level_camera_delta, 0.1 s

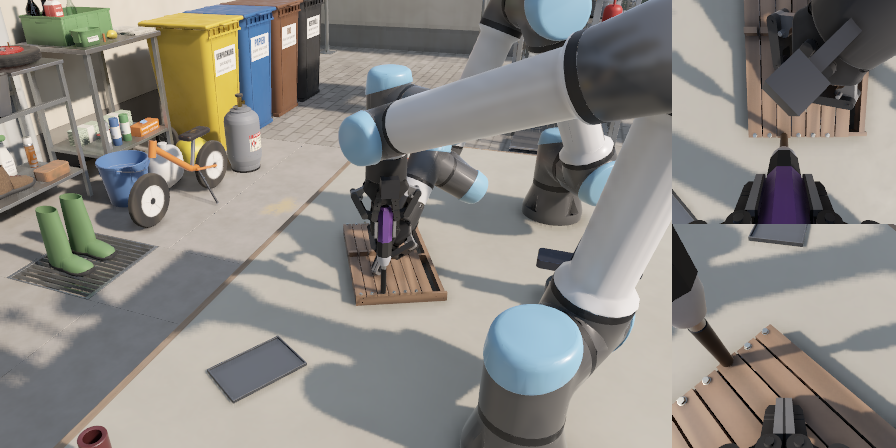R 84 642 1030, -43 77 -47, -75 -1 67, 0. L 85 510 956, 0 100 3, 100 0 7, 27. Camera 1454, -1 47 88, 100 2 0

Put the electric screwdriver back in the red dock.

R500519501502501497500 L500502500500500499491
